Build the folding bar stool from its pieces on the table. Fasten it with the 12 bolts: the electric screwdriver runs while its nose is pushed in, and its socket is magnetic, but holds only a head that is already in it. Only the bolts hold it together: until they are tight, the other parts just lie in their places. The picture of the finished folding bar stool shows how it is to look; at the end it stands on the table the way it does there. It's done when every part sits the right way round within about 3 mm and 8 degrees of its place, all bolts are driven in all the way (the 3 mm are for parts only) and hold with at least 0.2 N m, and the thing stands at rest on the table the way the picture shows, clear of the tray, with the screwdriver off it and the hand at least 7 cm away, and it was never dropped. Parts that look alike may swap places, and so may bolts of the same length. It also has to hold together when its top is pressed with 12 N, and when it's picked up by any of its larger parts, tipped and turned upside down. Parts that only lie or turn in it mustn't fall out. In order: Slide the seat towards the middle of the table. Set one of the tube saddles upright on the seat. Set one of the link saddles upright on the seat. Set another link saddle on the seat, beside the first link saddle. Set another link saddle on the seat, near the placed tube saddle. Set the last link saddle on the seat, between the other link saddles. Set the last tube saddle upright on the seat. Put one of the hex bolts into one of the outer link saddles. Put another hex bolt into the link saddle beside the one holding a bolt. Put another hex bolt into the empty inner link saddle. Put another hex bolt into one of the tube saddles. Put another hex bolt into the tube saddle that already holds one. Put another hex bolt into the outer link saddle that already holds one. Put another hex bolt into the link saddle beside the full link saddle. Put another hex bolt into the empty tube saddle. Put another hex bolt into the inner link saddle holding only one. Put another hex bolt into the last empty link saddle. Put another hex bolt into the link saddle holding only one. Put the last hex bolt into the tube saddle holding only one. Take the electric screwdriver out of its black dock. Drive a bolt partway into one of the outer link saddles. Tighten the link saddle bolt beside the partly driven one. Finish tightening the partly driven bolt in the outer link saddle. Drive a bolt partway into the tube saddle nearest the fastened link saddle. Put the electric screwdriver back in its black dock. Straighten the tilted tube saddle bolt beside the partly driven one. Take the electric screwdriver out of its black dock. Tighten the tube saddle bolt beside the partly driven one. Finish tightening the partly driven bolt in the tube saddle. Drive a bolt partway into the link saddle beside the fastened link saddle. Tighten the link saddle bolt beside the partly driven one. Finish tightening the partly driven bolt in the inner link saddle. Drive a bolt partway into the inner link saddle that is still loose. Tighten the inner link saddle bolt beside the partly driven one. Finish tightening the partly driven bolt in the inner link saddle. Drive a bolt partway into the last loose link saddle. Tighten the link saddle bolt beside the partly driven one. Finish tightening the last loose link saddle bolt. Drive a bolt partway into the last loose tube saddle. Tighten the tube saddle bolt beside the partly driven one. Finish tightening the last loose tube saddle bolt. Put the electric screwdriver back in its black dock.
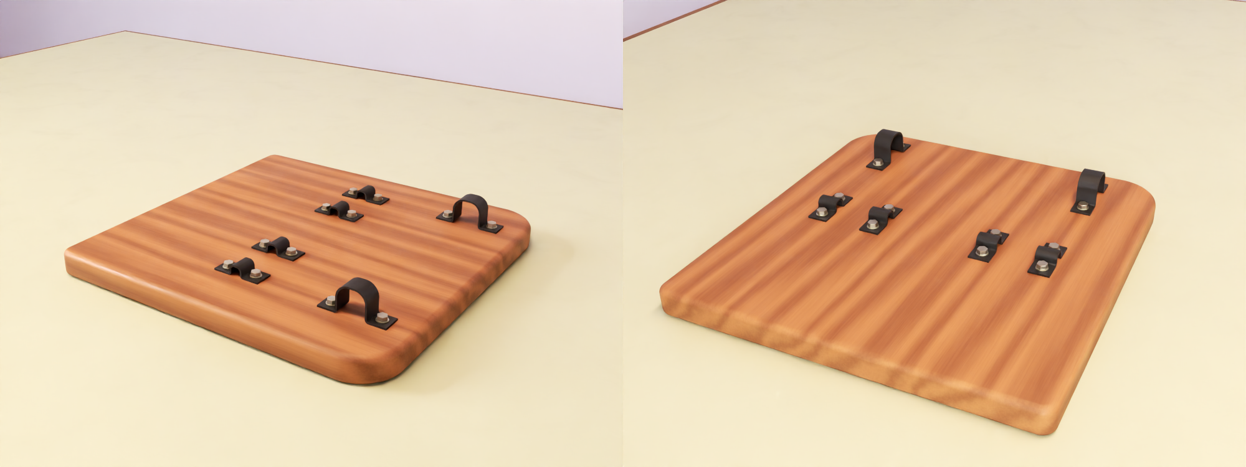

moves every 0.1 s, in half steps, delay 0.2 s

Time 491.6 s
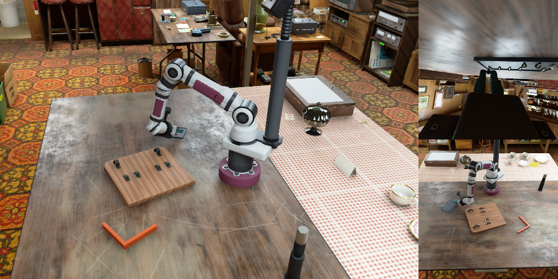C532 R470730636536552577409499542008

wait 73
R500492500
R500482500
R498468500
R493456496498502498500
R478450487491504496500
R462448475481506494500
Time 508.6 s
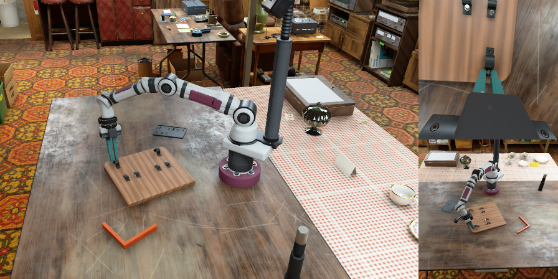C532 R405731569510596473414494449008

hold
hold
hold
R502500498
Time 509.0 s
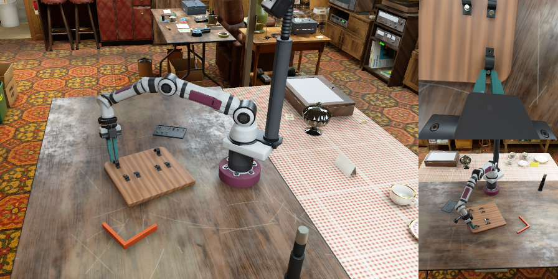C532 R405731569510596473414494449008

hold
hold
hold
hold
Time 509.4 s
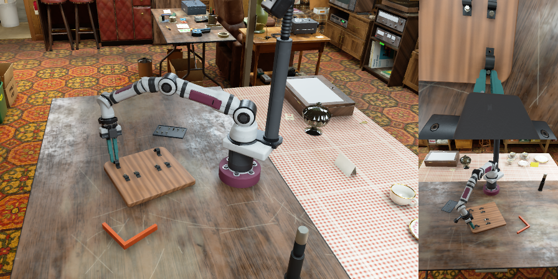C532 R406731569510596473414494449008

hold
R500500500500500500515
R500500500500500500505
hold
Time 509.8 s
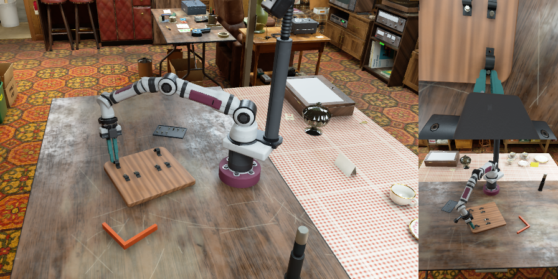C532 R406731569510596473414494449008

hold
hold
hold
hold
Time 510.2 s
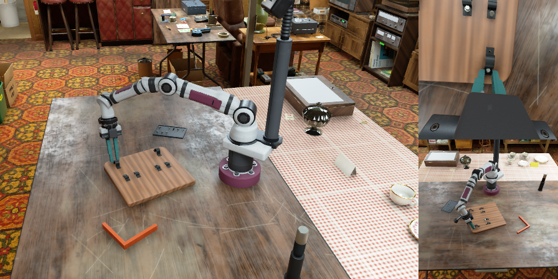C532 R406731569510596473414494449013

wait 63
R500496502
R499484504
R498472510
R496462520502502502500
R498464538503508503500
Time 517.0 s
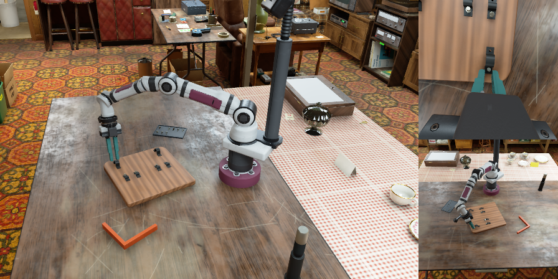C532 R405729570510596473414494449013

R504472566507516504500
R512480587509520504500
R520484596511522505500
R525488600512522503500
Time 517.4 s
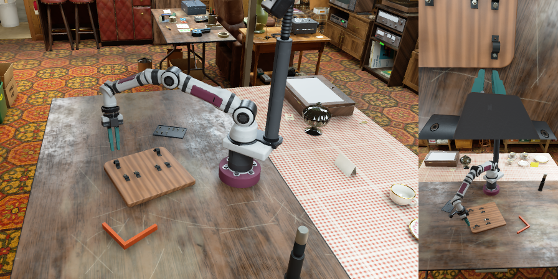C532 R406722580505597476411494456013

R532492599512522503500
R536494596512522503500
R541494595512524501500
R545496594510524500500
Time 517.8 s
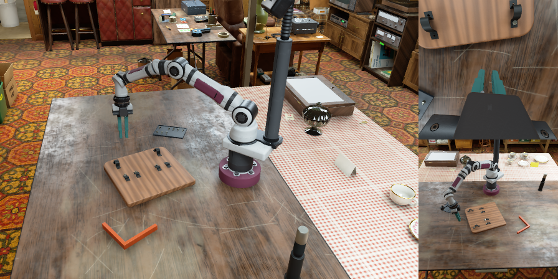C532 R411720601499598483405494470013

R550498591510522500500
R559502587511522498500
R566506584511524498500
R571510579509524498500
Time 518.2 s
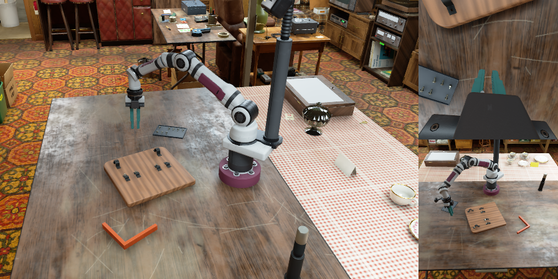C532 R421719620496599490401494486013

R574512572507522495500
R578514566508522493500
R580518563508522493500
R580522556505522495500
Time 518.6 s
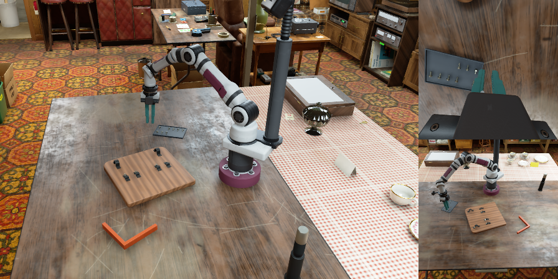C532 R436721636496600496400496503013

R574526545503518495500
R557532529503514495500
R533540516503508497500
R513536505500504498500
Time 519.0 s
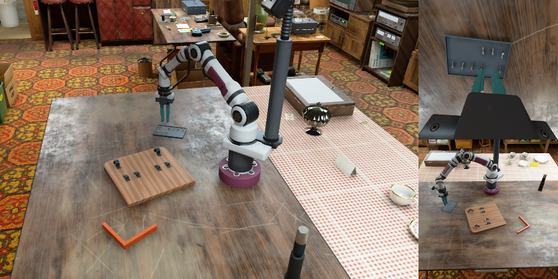C532 R452726647498600499402499517013

hold
R500504500
R500500500
hold
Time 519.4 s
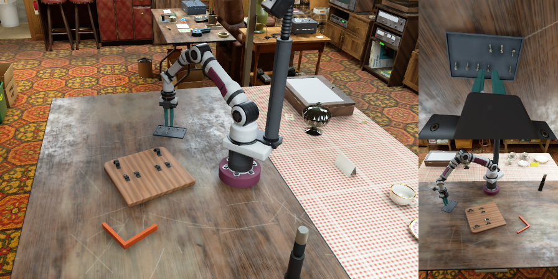C532 R455731648500600499402500520013

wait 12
R498506500
R497518497
R497526495500502500500
R497526497
R498518500
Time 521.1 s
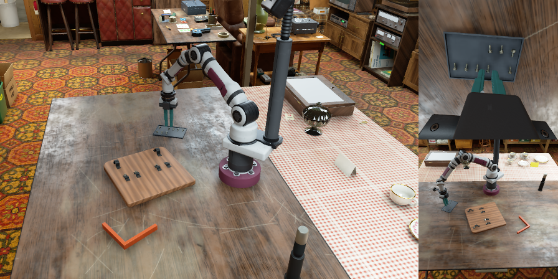C532 R455733648500600500402500520013

hold
hold
hold
hold
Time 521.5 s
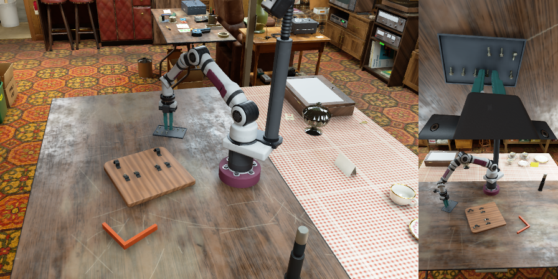C532 R454736648500600500402500521013

hold
R500504500500500500487
hold
hold
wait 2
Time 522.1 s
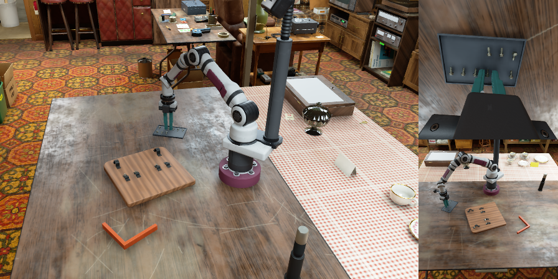C532 R454736648500600499402500521013

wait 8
R500498500
R502490500
R500482500
R500480498
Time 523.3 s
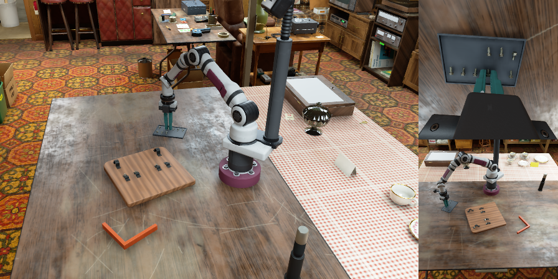C532 R454736648500600500402500521008

R500486498
hold
R500500500
hold
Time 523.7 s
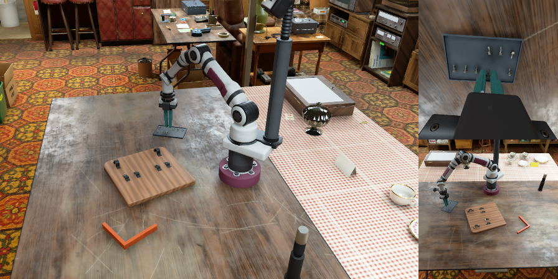C532 R455733648500600500402500521008

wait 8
R500498500
R500490500
R498480498
R492466490502502500500
R480456481
